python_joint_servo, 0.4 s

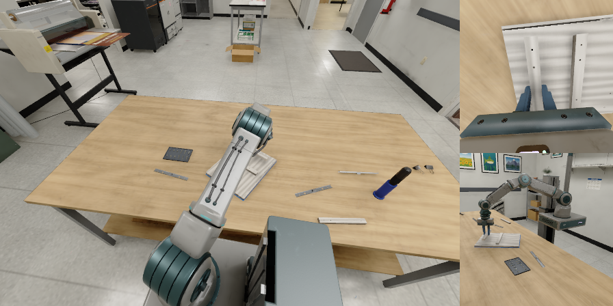R joints 110 65 20 63 -22 55 -60, -60 -648 59, 0 1 -100, 49 87 1, 21. Torso joints 534. Base. Head -80 47. Camera -63 71 786, 12 -67 -73, -98 -17 0
arm.servo_j([1.929, 1.134, 0.344, 1.100, -0.377, 0.966, -1.046])
arm.gripper.move(0.021)
torso.move(0.534)
base.move(0.000, 0.000, 0.000)
head.move(-1.395, 0.816)

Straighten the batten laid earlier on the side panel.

arm.servo_j([1.927, 1.147, 0.340, 1.096, -0.379, 0.956, -1.046])
arm.gripper.move(0.000)
